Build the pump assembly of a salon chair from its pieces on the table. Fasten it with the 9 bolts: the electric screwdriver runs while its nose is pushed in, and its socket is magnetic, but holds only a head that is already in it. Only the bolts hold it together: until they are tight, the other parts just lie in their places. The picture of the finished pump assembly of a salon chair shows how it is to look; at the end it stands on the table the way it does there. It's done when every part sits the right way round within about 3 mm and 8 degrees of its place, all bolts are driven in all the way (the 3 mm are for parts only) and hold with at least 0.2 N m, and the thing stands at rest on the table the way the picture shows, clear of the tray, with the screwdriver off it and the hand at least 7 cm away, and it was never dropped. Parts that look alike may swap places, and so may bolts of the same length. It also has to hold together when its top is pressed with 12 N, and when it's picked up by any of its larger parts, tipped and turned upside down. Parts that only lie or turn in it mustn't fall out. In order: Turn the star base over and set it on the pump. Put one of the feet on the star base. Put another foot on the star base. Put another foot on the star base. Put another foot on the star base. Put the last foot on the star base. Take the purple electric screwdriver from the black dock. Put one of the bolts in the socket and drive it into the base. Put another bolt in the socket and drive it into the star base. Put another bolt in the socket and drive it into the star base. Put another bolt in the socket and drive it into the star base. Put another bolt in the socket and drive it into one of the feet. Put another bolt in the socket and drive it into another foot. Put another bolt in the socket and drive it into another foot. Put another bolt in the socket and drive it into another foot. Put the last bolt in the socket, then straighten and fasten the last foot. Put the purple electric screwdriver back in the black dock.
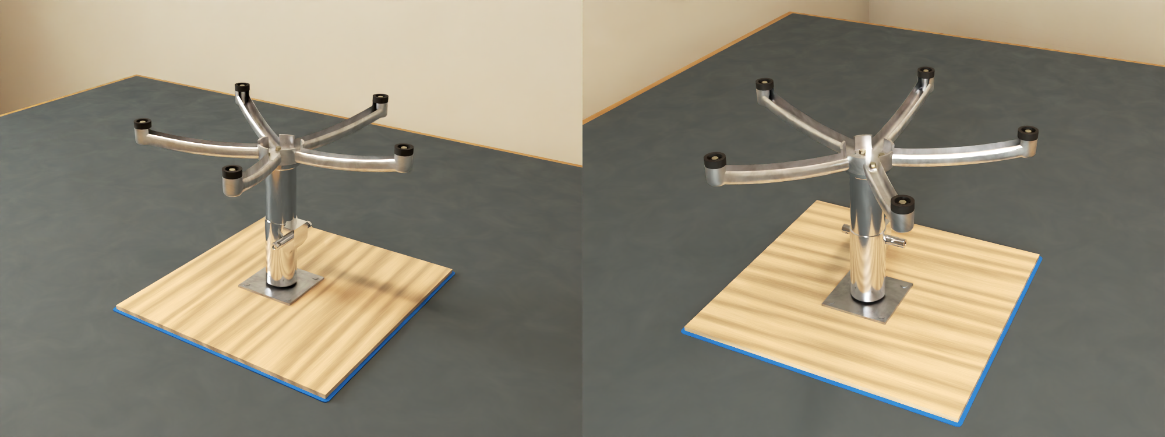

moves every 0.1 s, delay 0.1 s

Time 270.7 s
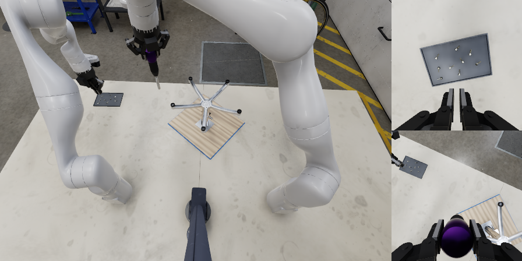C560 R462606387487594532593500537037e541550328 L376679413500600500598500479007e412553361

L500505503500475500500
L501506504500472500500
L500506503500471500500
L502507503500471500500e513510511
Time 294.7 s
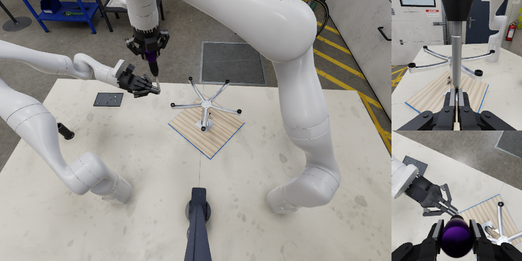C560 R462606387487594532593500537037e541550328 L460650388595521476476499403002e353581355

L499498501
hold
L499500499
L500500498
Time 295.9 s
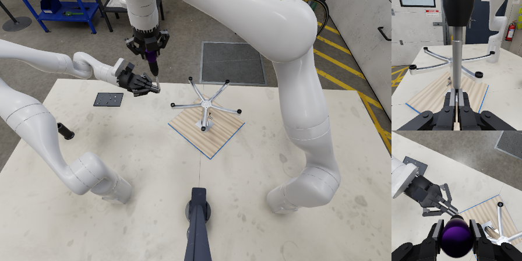C560 R462606387487594533593500537037e541550328 L460649388595521476476499403002e354581355

L500499497
L501499497
hold
hold
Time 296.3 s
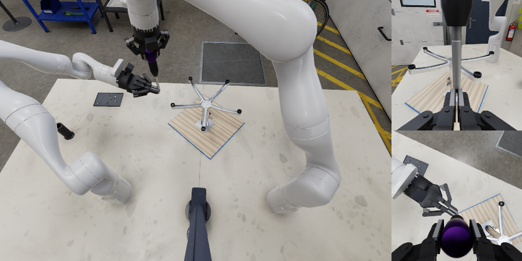C560 R462605386487594531593501537037e541550329 L459649387595521477477499403002e353580354

hold
hold
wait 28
L500499500
L501498501
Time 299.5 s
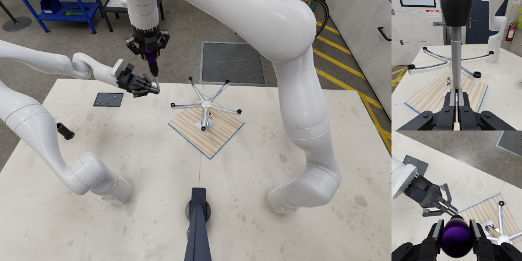C560 R462605386487594531593501537037e541550329 L459649387595521477476499403002e353580354

L502497502
L502495502
L501495500
L500495500500500498500
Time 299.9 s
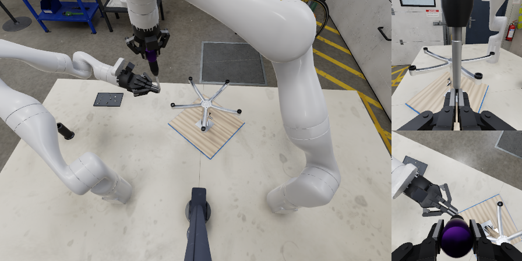C560 R462605387488594532593500537037e541550328 L460648388595521477476499403002e354580354

L500495499499500496500
L501497500498500492500
L502498499498500489500
L502499499497500488500
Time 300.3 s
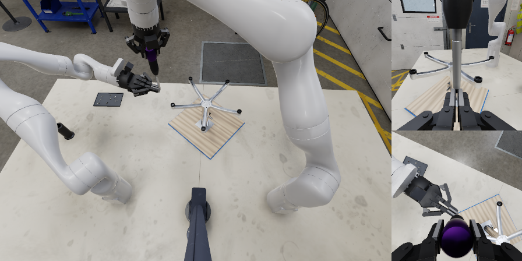C560 R463604387488594532593500537037e541550328 L460648388596514476476499403002e352583355

L502499499497500489500
L502499499498500492500
hold
L501501500500500498500
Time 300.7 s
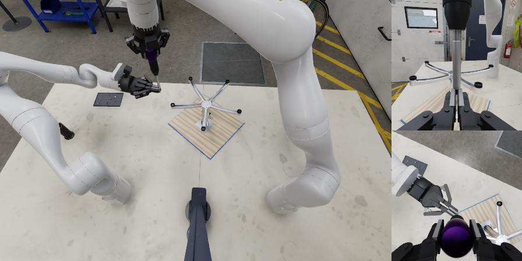C560 R463604387488594532593500537037e541550328 L461648387597501476476498403002e348595358

L501502500
L501502500
hold
hold
hold
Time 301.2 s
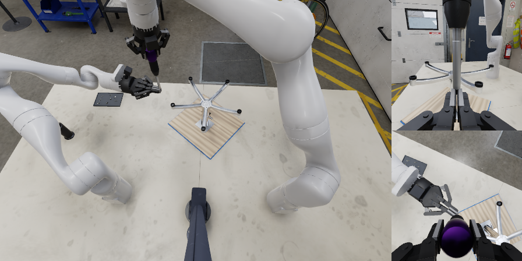C560 R463605387488594532593499537037e541550328 L461649387597500476476499403002e347597358

L500499499
hold
hold
hold
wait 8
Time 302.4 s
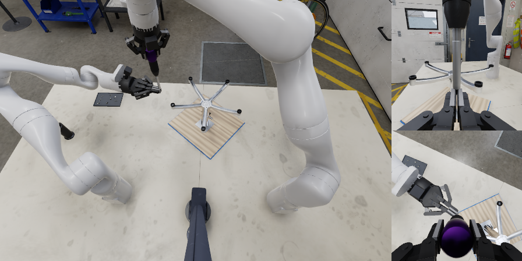C560 R463605387488594532593499537037e541550328 L461649387597500476476499403002e347597358

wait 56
L500500500500500500514
L500500500500500500509
hold
hold
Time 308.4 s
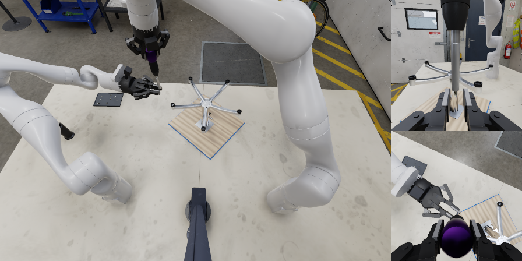C560 R462606387488594532593499537037e541550328 L461649387597500476476499403020e347596358

hold
R500497499
L500500500
L500500500500500500505
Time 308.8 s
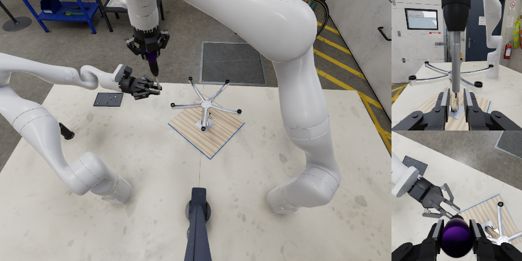C560 R462606387488594532593500537037e541550328 L461649387597500476476499403015e347596358

hold
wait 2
L497502501
L493503502499500501500
R501497500 L489506504495500503500
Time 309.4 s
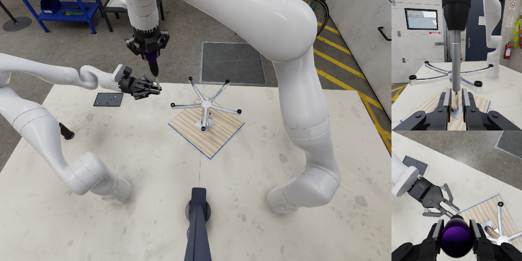C560 R462606387487594532593500537037e541550328 L460649387597500476476499403015e347597358

R503494500 L486508505491499506500
R509494499 L484510506486499510500
R517495498500501500500 L483510508482498513500
R527499497 L484511507479497515500
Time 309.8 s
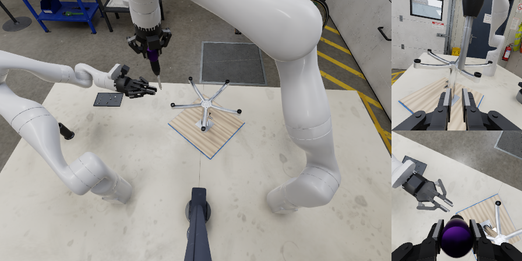C560 R465604386488594532593500537037e542549328 L454653390597508477479480404015e348593357

R535501497500502500500 L484511507478496517500
R540503497499503500500 L484510507477495517500
R543504495499504500500 L485510507477494517503
R544505495499505500500e533481477 L485511508477493517500
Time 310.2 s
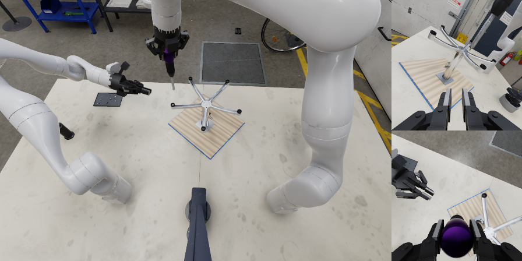C560 R480605385488594533594500533037e556541323 L447658393595524478494446416015e356582357

R545507495500506500500 L485511508478492517500e529475506
R545508495500506500500 L484511508479491517500
R544509495499506500500 L484510508479490517495e530479505
R538509495499507500500 L484511508479489517500
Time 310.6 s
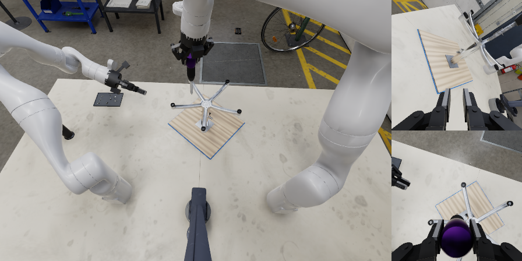C560 R499609382490594533597501525037e570533313 L439662396589541479521424439018e366572359

R533511497500507500500 L485510507480488516500e531482506
R523509497500506500500 L484510507481487516500
R515507499500505499500 L484509507482486516500e529485503
R507504499 L484510507483485516500
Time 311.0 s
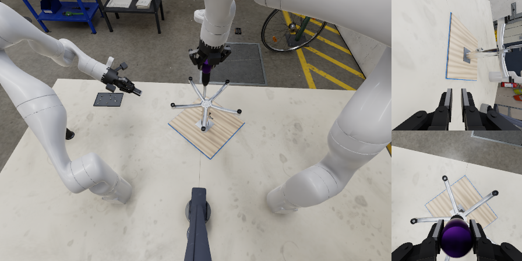C560 R511614381493594534599501516037e577530304 L432667399581556481549418470013e379565361

R503501499500501500500 L485509508483484516500e527489504
L485510508483484516500
L485510507485483515503e529493506
L484510507486482515500
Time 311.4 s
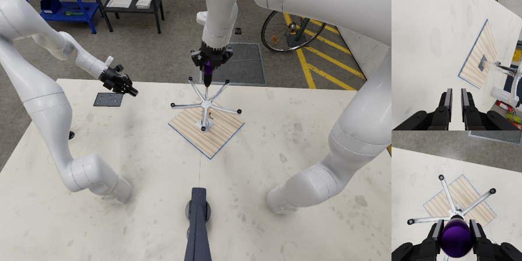C560 R513614381494594534599501514037e578530304 L426671402571569483570429504013e389561363

L484509507486482515495e527494504
L485510507486481515494
L485510507487480514500e527497505
L485510507489480514500
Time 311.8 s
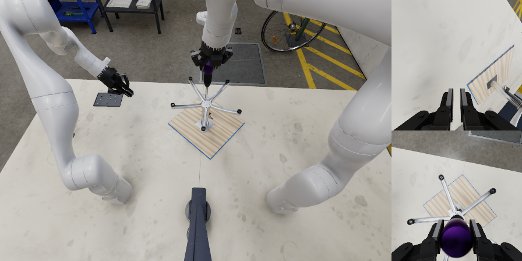C560 R513614381494594534599501514037e578530304 L419674405558580487577450538009e401559365

L484510507489479514500e527499505
L483510507490478514500
L484510508491478514500e526501505
L484511508492477514500e530503506
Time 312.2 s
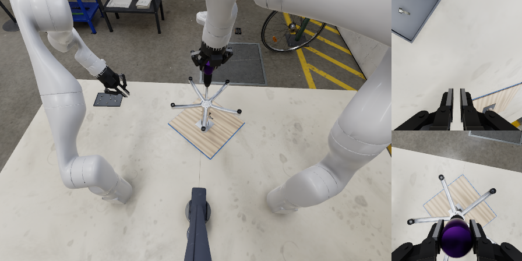C560 R513614381494594534599501514037e578530304 L412678408545589490568473569009e411559367

L484511508492476514500
L483512507493475514500
L483512508494475514500
L483513507495475513500
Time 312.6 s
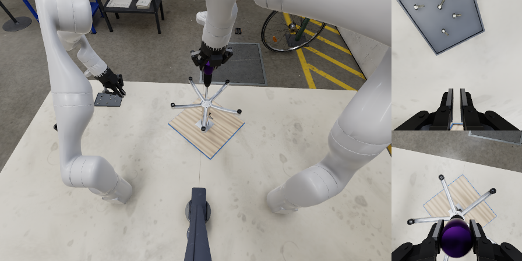C560 R513614381494594534599501514037e578530304 L406683411529595494541493591009e422560369

L484512507497474513500e531511508
L484513507498474513500
L485514507499475512500
L484514506500477511500
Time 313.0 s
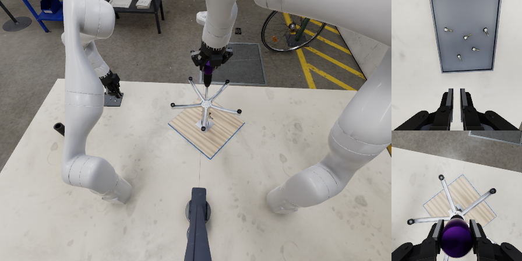C560 R513614381494594534599501514037e578530304 L399688414512599497504502600009e434565372

L488513506500481509500
L492511504500486507500
L494508502501491505500
L497504501
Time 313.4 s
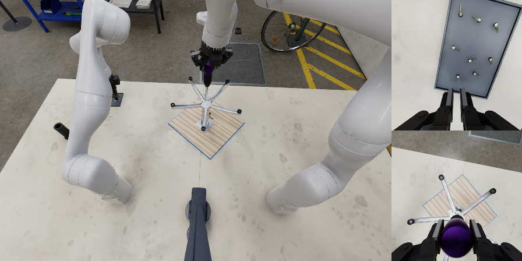C560 R513614381494594534599501514037e578530304 L395694417501600499478501598009e441570375

L499501500500499501500
hold
hold
hold
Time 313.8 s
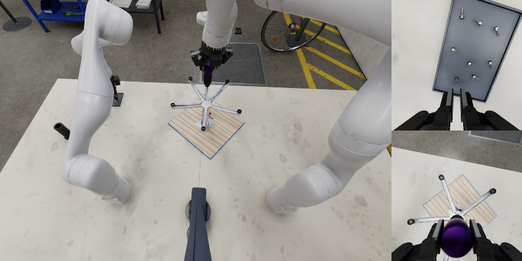C560 R513614381494594534599501514037e578530304 L394694417499600500476500597009e443571375

hold
hold
hold
hold
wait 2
